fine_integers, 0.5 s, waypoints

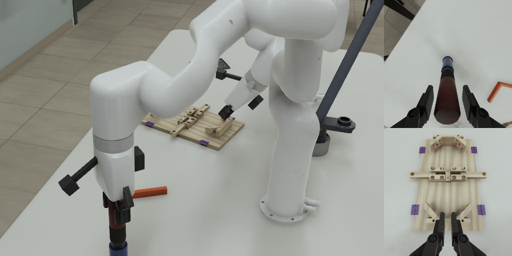R 278 11 93, 53 -15 -84, -28 -96 0, 11. L 386 687 215, 0 0 -100, 69 -72 0, 52. Camera 65 1464 896, 19 -84 -51, -97 -24 4
27782,1060,9292,29057,-4201,8712,1127,38623,68716,21466,29137,11697,11,5190

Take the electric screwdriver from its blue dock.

27785,1058,9295,29056,-4204,8712,1127,38633,68752,21444,29136,11711,44,1281
